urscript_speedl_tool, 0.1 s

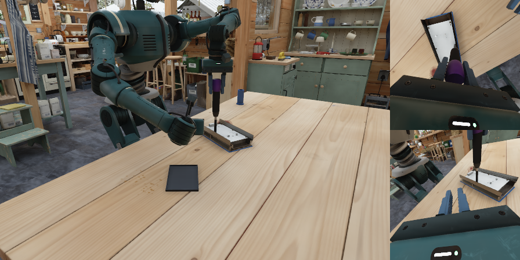R -22 302 849, 7 23 97, 100 0 -7, 14. L 84 223 1002, 0 100 0, -100 0 -7, 35. Base. Camera 436, 0 36 93, 100 0 0

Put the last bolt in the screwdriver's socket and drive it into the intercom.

speedl(in_tool([0.000, 0.000, 0.000, 0.00, 0.00, 0.00]), a=5) # right
rq_move(222) # right
speedl(in_tool([0.001, 0.001, 0.024, 0.00, 0.00, 0.00]), a=5) # left
rq_move(255) # left
set_base([0.000, 0.000, 0.00])
